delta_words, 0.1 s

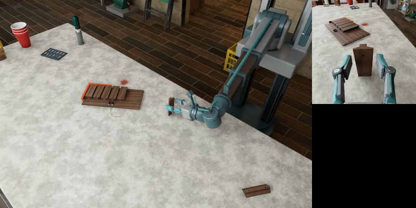R 79 862 926, -69 27 67, 69 0 72, 52. Base. Camera 936, 0 68 73, 100 0 0

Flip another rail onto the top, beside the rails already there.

R right 2 down 4 near 2 tipaway 5 tipleft 6 B500500500
